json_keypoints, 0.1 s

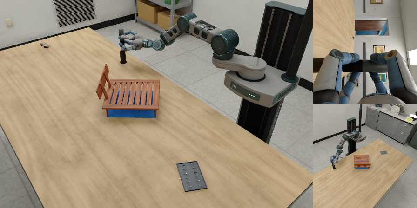R 322 -832 935, 46 -89 0, -63 -33 70, 43, tips 0 -32 156, 31 0 157, 0 30 157, -30 0 157. Base. Camera 1326 658 1746, -52 -60 -61, -75 66 0
{"arm": {"points": [267.0, -725.4, 935.6, 342.2, -821.4, 912.9, 302.6, -842.3, 957.3], "thumb": [0.0, -31.5, 156.1], "index": [31.2, 0.0, 157.0], "middle": [0.0, 30.5, 157.0], "ring": [-30.4, 0.0, 156.5]}, "base": [0.0, 0.0, 0.000]}

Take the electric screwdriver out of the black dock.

{"arm": {"points": [269.1, -726.2, 983.2, 339.9, -824.6, 965.8, 309.3, -840.6, 1000.0], "thumb": [0.0, -5.6, 144.1], "index": [-10.6, 0.0, 131.4], "middle": [2.0, -11.5, 130.0], "ring": [9.7, 1.0, 131.5]}, "base": [0.1, 0.0, 0.000]}
